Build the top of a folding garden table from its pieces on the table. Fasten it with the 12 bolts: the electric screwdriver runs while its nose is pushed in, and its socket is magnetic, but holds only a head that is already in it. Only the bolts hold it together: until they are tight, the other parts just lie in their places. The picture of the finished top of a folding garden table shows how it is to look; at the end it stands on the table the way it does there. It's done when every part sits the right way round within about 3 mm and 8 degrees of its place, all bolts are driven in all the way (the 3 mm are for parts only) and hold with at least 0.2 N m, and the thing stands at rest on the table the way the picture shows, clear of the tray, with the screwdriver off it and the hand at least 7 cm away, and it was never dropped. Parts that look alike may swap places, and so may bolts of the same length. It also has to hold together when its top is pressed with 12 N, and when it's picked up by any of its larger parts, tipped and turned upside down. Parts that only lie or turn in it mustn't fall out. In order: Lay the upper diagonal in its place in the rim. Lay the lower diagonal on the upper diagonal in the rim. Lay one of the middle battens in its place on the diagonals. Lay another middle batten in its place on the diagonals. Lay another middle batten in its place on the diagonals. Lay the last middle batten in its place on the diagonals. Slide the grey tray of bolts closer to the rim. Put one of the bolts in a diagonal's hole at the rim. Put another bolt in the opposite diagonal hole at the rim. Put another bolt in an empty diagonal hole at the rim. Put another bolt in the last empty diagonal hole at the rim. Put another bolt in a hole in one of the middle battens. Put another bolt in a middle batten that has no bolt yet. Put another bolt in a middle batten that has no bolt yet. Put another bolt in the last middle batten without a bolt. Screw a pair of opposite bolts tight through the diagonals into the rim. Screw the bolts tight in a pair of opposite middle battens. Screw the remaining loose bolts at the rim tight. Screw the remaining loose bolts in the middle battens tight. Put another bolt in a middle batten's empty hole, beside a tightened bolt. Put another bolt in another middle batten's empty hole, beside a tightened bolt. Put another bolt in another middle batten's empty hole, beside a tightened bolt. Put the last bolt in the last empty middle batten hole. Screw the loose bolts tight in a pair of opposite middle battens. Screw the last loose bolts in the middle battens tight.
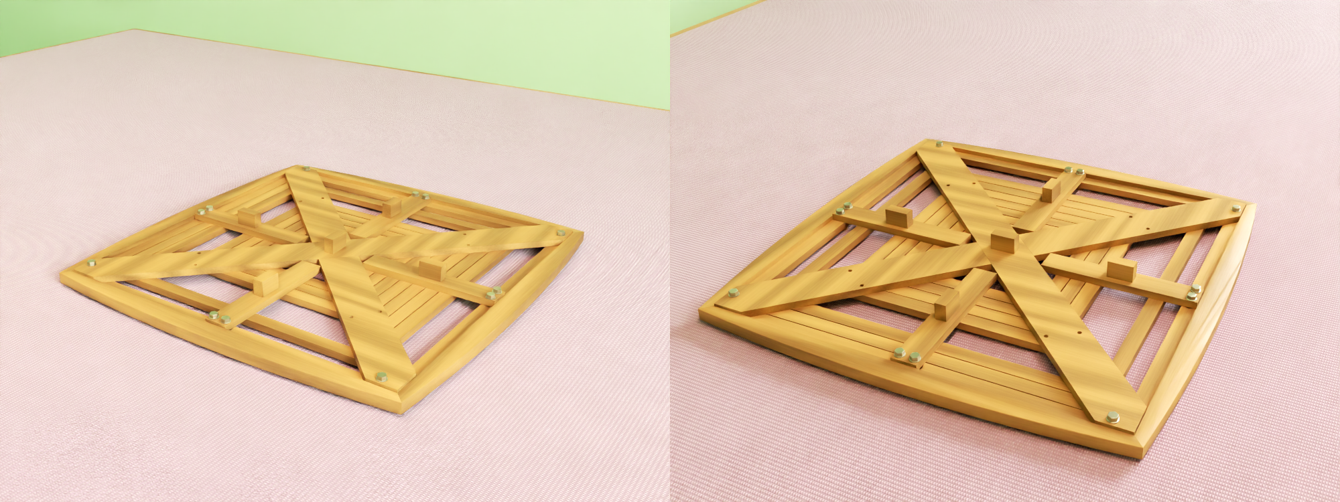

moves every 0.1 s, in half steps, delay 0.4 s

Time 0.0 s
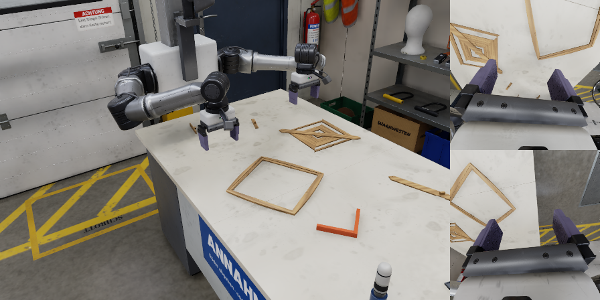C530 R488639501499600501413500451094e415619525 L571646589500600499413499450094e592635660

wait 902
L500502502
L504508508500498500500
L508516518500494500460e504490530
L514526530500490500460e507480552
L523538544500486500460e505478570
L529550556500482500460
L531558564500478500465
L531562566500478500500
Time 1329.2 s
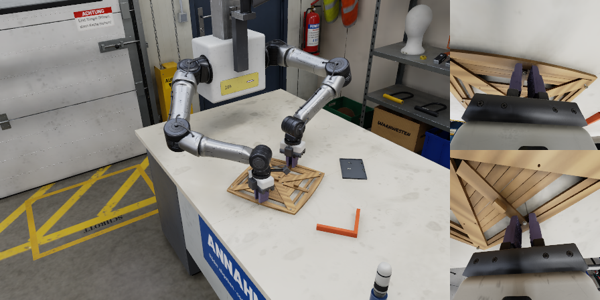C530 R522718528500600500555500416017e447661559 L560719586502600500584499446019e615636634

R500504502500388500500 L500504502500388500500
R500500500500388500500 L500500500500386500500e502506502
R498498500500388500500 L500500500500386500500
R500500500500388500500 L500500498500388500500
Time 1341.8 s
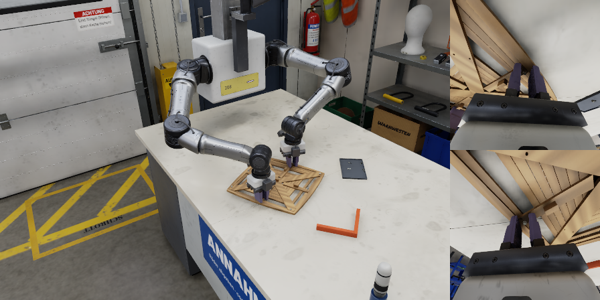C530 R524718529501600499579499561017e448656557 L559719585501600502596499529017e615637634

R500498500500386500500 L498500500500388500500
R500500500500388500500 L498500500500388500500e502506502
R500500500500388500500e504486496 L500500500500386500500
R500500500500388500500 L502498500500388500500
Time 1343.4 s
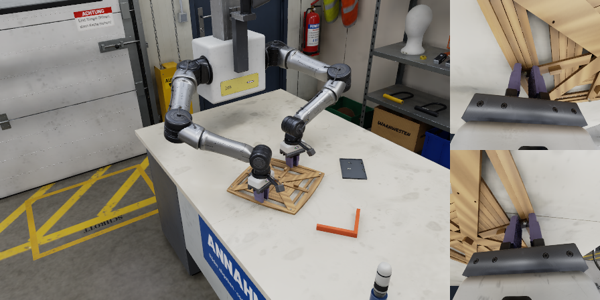C530 R522718529499600501439500421017e449650556 L561719585500600499423499436017e617645637

L500502502500408500500e504510504
L500500502498454500500
hold
L500498498500500500500
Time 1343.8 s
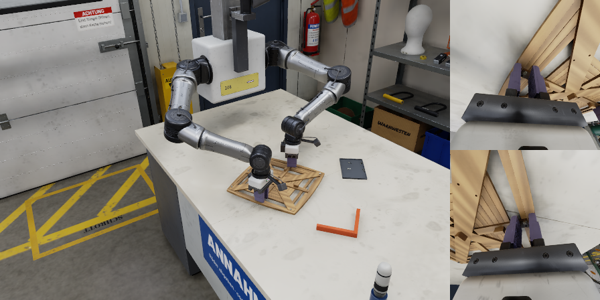C530 R522718529499600501441500420017e449650556 L561719586501600499488500401017e617646637

hold
hold
hold
hold
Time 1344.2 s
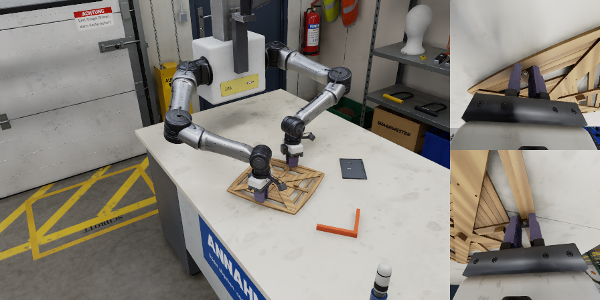C530 R522718529499600501440500420017e449650556 L560719586502600499530499404017e618648638

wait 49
R500500500500502500500
R500500500500524500500
R500500500500550500500 L500500500500500500489
R500500500500562500500
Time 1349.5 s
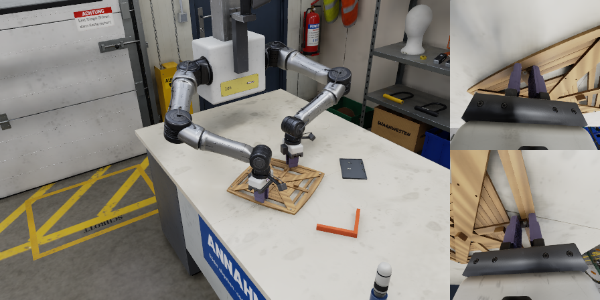C530 R522718529499600501440500420017e449650556 L560719586502600499529499404017e617648638

R500502500500562500489e502496500
R500502500500540500500
R500500500500516500500
hold
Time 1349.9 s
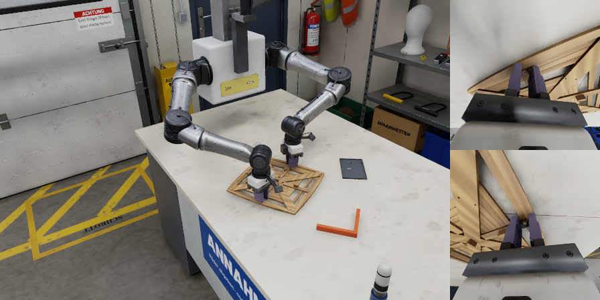C530 R522718529499600501422500437017e449651556 L560719586502600499529499404017e617648638

hold
hold
R500500500 L500502500500504500500
L500502500500540500500
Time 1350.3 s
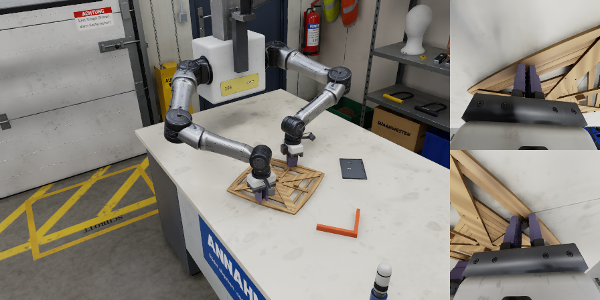C530 R522718530499600501409500458014e449650556 L560719586502600499529499404005e617647638

R500500500500502500500 L500504500500584500500
R500500500500538500500 L500504500500608500500e498488496
R500502500500584500500 L502504500500612500500
R500502500500606500500 L502504500500614500500
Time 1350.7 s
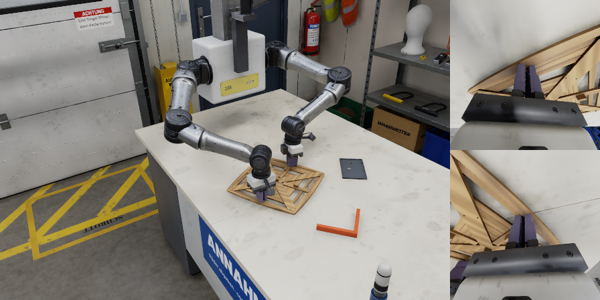C530 R522718530499600501409500458005e449650556 L561719586501600499524499403005e617647638

R500502500500610500500 L500504500500614500500e496488494
R500502500500612500500 L500504500500614500500
R500502500500614500500 L500504500500614500500
R500502500500612500500 L500504500500614498500e496490494
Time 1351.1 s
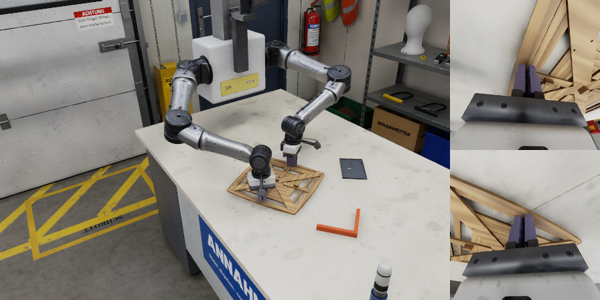C530 R523718530500600501400500499005e449651556 L561719585500600499448499415005e617645637

R500502500500612500500 L500504500500614498500
R500502500500612500500 L500504500500614500500e496490496
R500502500500612500500 L500504500500614500500
R500502500500612500500 L500504500500612500500
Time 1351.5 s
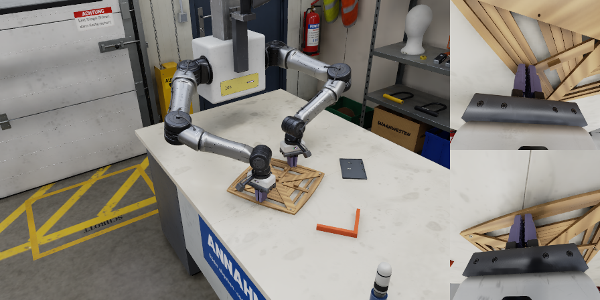C530 R523718530501600501433499575005e448652556 L561719584499600499401499484005e617643636

R500502500500612500500 L500504500500612500500e498492496
R500502500500612500500 L500504500500612500500
R500502500498612500500 L500504500500612500500
R500502500498612500500e500502502 L500502500500614500500e496490496
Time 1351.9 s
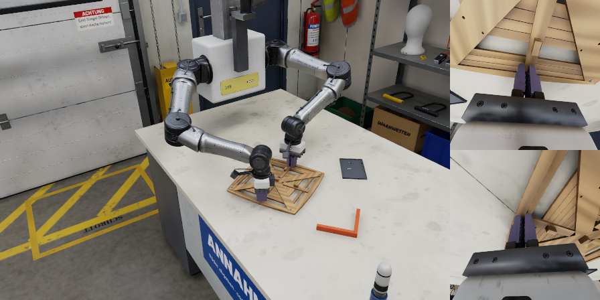C530 R524718529501600501513499599005e448654557 L560719584499600500424499565005e616641635

R500502500500612500500 L500502500500612500500
R500502500500612500500 L500502500500612500500
R500502500500612500500 L500502500500612500500e498494498
R500502500500612500500 L500502500500614500500
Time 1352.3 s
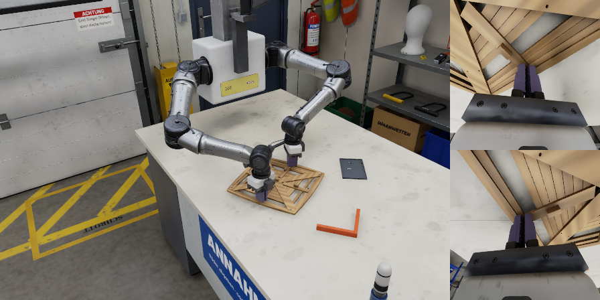C530 R524718529501600499583500556005e448657557 L560719584499600501499499600005e616639635

R500502500500612500500 L500502500500614500500e498492498
R502502500500612500500 L500502500500612500500
R500502500500610500500 L500502500500612500500
R500502500500574500500 L500502500500612500500e498494498
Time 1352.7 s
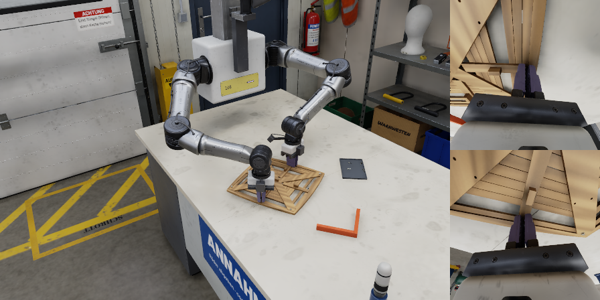C530 R523719528500600499596500473005e448658558 L559719585500600502575499566005e615637634

R500500500500528500512 L500502502500608500500
L500502502500574500500
L500502502500530500512
hold
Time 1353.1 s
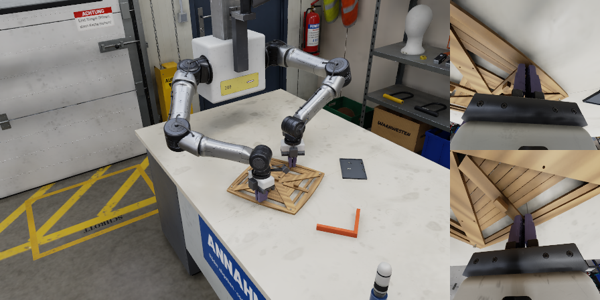C530 R522719528499600500547500412005e448661559 L559719586501600501599499486005e615636634

R502500500498496500500 L500500500
R502498500498462500500
R500498502500416500500 L500500502500496502500
R500500500500394500500 L500500500500460500500e500498500
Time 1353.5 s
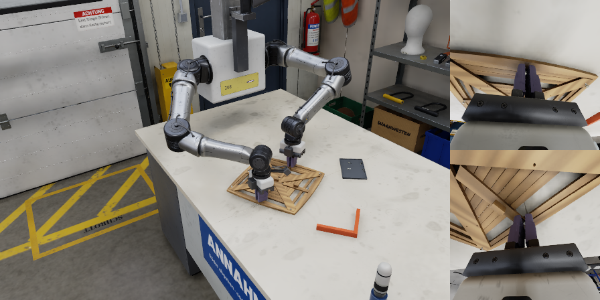C530 R522719528499600500542500409011e448661559 L560719586502600500583499445005e614636634

R500500500500388500500 L500500500500416500500
R500500500500388500500 L500500500500394500500e502502500
R498500500500388500500e500488494 L500500500500388500500
R498500502500388500500 L500498500500386500500
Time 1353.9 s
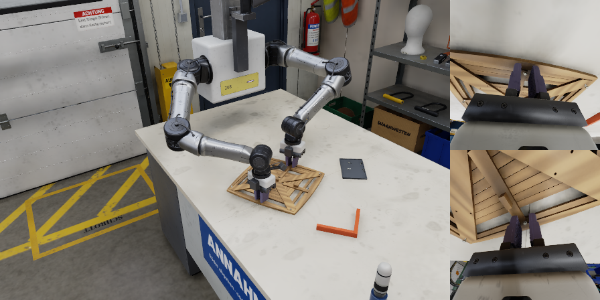C530 R523718528500600499575500434017e448660558 L560719586501600501586499449017e615636634

R500498498500388500500 L500500498500388500500
R500504500500388502500 L500504500500388500500
R500500500500388500500 L500500500500388500500e502506502
R500500500500388500500 L500500500500388500500
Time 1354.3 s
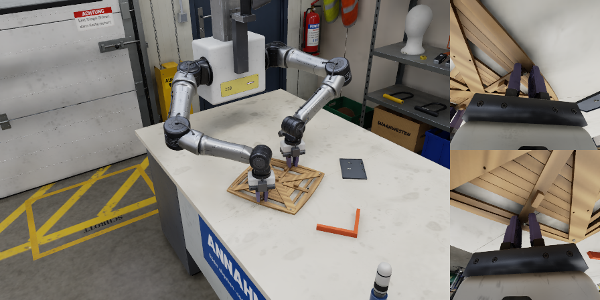C530 R524718528501600499599499514017e447658557 L559719586501600501596499527017e615636634

R500498500500388500500 L500500500500388500500
R500498500500388500500 L500500500500388500500e500506502
R500502500500388500500 L500500500500388500500
R500502500500388500500 L500500500500386500500e500506500
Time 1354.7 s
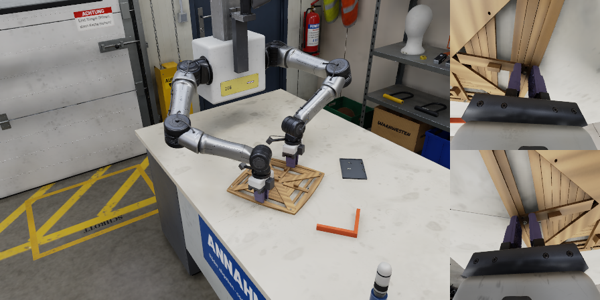C530 R524719529501600500545500589017e448656557 L559719584499600501533499594017e615638634

R500502500500388500500 L500502502500386500500
R500498500500386500500 L500498502500388500500
R500498500500388500500 L500498500500388500500e502506502
R500500500500388500500 L500502498500386500500
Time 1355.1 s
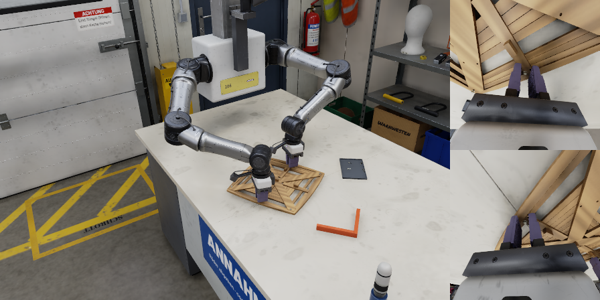C530 R524719530501600500472500596017e448653557 L560719584499600500460499592017e615639635

R500500500500388500500 L500500500500388500500e500508502
R500500500500388502500 L500500502500388500500
R500502500500392502500 L500500500500388500500e502508502
R500500500500426500500 L500502500500388500500
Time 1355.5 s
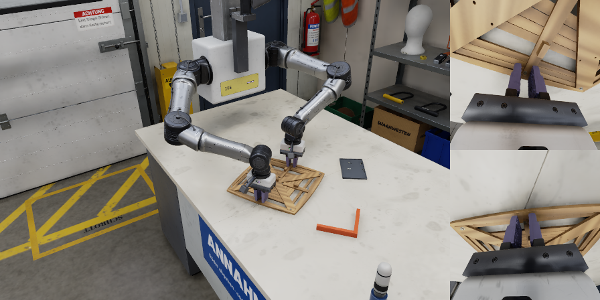C530 R523718530501600501409500542017e448653556 L561719584499600499404500529017e616641635

R500498500500470500500 L498500500500388500500
L498500500500386500500e502508504
L500500500500388500500
L502500500498388500500
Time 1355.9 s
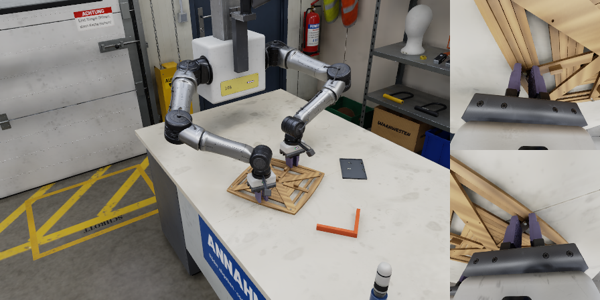C530 R522719530499600501407500463017e449651556 L561719585500600499415500447017e616643636

L500500500498390500500e504512506
L500500500500426500500
L500500500500472500500
hold
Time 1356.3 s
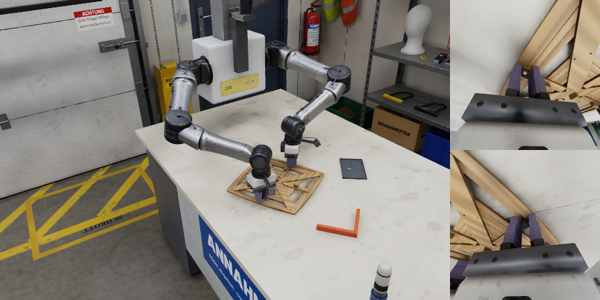C530 R522718530499600501410500457017e449651556 L561719586501600499485500401017e617646637

hold
L500500500
hold
hold
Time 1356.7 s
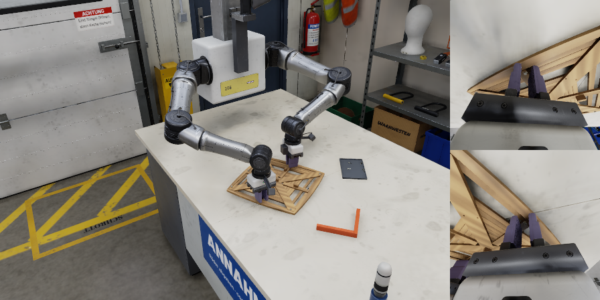C530 R522718530499600501409500458017e449651556 L560719586501600499529499404017e617648638

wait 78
R500500500500488500500
R500500500500462500500
R500500500500442500500 L500500500500500500489
R500500500500434500500
R500500500502448500489
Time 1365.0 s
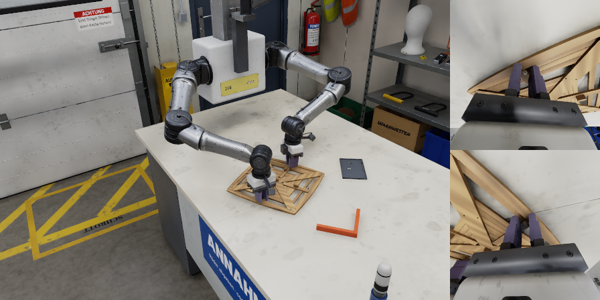C530 R522718530499600501411500454017e449651556 L560719586501600499529499404017e617647638

R500500500502474500500
hold
hold
hold
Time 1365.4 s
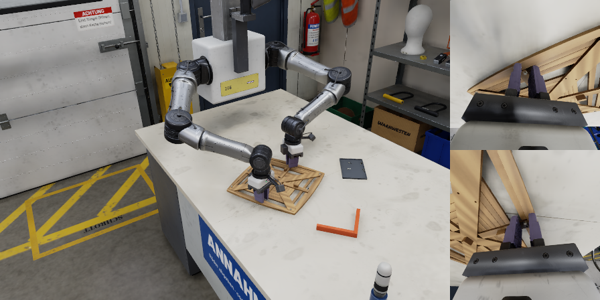C530 R522718529499600501436500424017e449651556 L560719586501600499529499404017e617647638

hold
hold
hold
L500502500500522500500
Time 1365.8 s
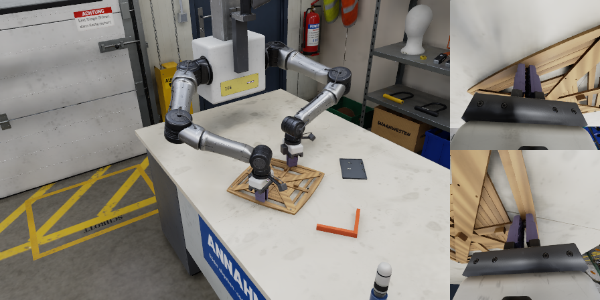C530 R522718529499600501441500420005e449651556 L560719586501600499529499404005e617647638

L500502500502566500500
R500500500500522500500e500494500 L500502500502600500500e496486494
R498502500500566500500 L500502500500612500500
R500502500500598500500 L500502500500612500500
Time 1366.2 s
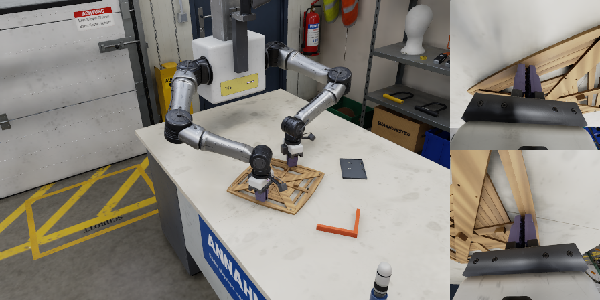C530 R522718529499600501440500420005e449651556 L561719586501600499527499404005e617647638

R500502500500610500500 L502502500500612500500e498488496
R500502500500614500500 L502502500500614500500
R500502500500612500500 L500502500500612500500e498488496
R500502500500612500500 L500502500500612500500
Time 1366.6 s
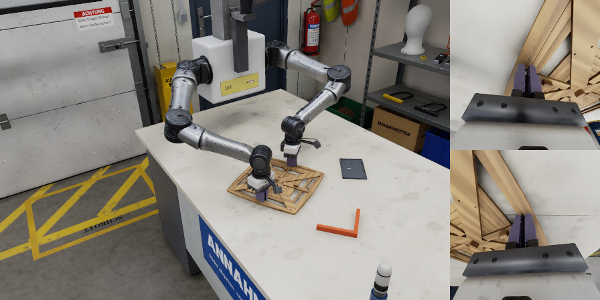C530 R522718529499600502418500443005e449650556 L561719585501600499455500411005e617645637

R500502500500612500500 L500502500500614500500e496488496
R500502500500612500500 L500502500500612500500
R500502500500612500500 L500502500500612500500
R500502500498612500500 L500502500500614500500e498490496
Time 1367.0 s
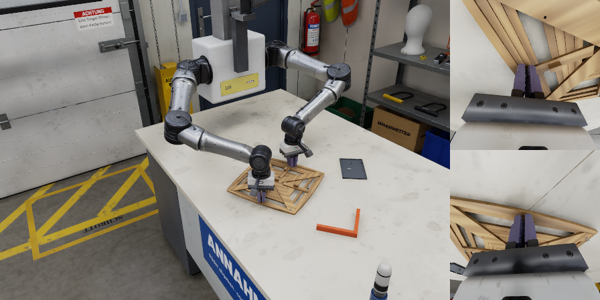C530 R523719530500600502403500525005e449652556 L561719585500600499403499476005e616643636

R500502500498612500500 L500502500500612500500
R500502500500614500500 L500502500500612500500
R500500500500614500500 L500502500500612500500e498490496
R500500498500612500500e500504500 L500502500500614500500
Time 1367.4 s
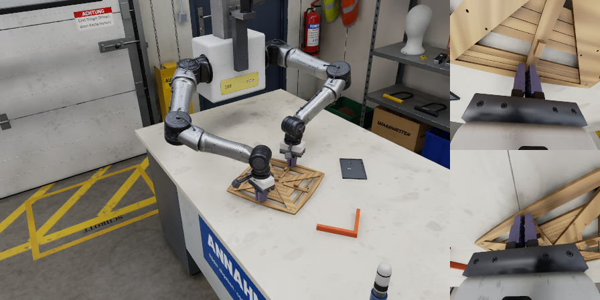C530 R523719530501600501455499589005e448653557 L560719584499600500418499558005e616641635

R500500498500612500500 L500502500500614500500
R500500498498612500500 L500502498500612500500
R500502500498612500500 L500502500500612500500
R500500500500612500500 L500502500500612500500e500494498
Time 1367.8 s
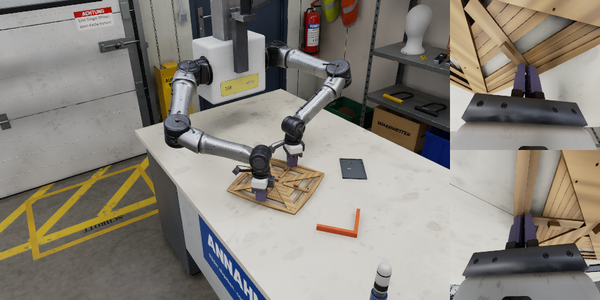C530 R524719529501600500539499592005e448656557 L560719584499600501491499600005e615639635

R500500500500612500500e500508502 L500502500500612500500
R498500500500612500500 L502502502500612500500
R500500500500612500500 L500502500498614500500
R500502502500590500500 L500502502500612500500
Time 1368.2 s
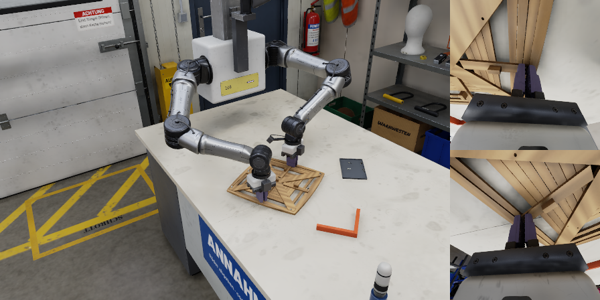C530 R524719528501600499598500521005e447658557 L559719585500600502577499564005e615637634

R500500502500546500500 L502502502500612500500e498496498
R500500500500514500515 L502502502500592500500
R500500500500502500512 L502502502500546500500
R500498500 L502502502502512500515
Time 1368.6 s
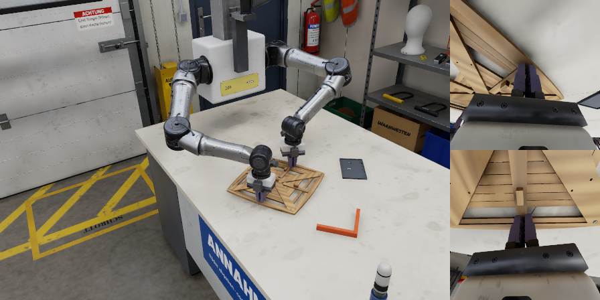C530 R523719528500600499587500451005e448659558 L559719586501600501600499494005e615636634

L502500502502500500512
R500498500500478500500
R502500502502434500500
R502502502500400500500 L502500502500478500500
